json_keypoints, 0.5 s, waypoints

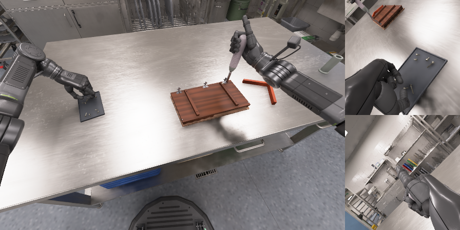R 677 -239 232, 34 94 6, 93 -34 16, 0, tips 67 94 80, 21 38 73, 5 34 68, -11 30 64, -28 41 72. L 603 348 12, -3 0 -100, 0 100 0, 4, tips 17 -34 106, 18 -61 107, 7 -43 74, -10 -40 66, -22 -39 60. Base. Camera 156 -5 490, 58 -5 -81, -6 -100 1
{"right": {"points": [636.1, -351.7, 224.5, 667.3, -235.5, 230.5, 685.9, -242.4, 233.6], "thumb": [66.8, 94.3, 79.7], "index": [21.5, 38.4, 72.6], "middle": [5.0, 33.7, 67.8], "ring": [-11.4, 30.5, 63.8], "little": [-28.0, 40.8, 72.5]}, "left": {"points": [607.4, 347.8, 132.2, 603.3, 359.7, 12.3, 603.3, 336.2, 12.2], "thumb": [17.4, -33.6, 106.4], "index": [18.4, -60.9, 107.5], "middle": [6.7, -43.4, 74.1], "ring": [-9.6, -40.2, 65.7], "little": [-21.6, -38.6, 59.7]}, "base": [0.0, 0.0, 0.000]}

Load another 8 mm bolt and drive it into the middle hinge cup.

{"right": {"points": [637.1, -352.0, 215.9, 668.3, -235.9, 223.7, 686.8, -242.9, 226.6], "thumb": [63.8, 95.8, 79.9], "index": [21.6, 39.5, 66.7], "middle": [4.9, 37.4, 61.6], "ring": [-11.9, 33.5, 57.7], "little": [-28.0, 40.8, 70.3]}, "left": {"points": [604.4, 348.0, 118.9, 600.0, 359.9, -1.0, 600.1, 336.2, -1.0], "index": [18.4, -60.9, 107.4], "middle": [6.7, -43.4, 74.2], "ring": [-9.6, -40.3, 65.0], "little": [-21.4, -38.6, 59.7]}, "base": [0.0, -0.1, 0.000]}
